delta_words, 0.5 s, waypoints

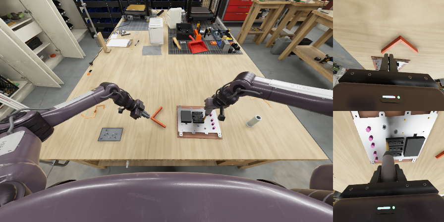R 261 543 401, -1 93 37, -100 -1 -1, 36. L -122 614 385, 55 83 0, 0 0 100, 3. Base. Head 0 55. Camera 718, 0 82 57, 100 0 0

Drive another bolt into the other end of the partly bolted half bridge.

R left 19 up 51 tipaway 1 ccw 1 tipleft 3 close 36 L right 0 close 3 B500500500
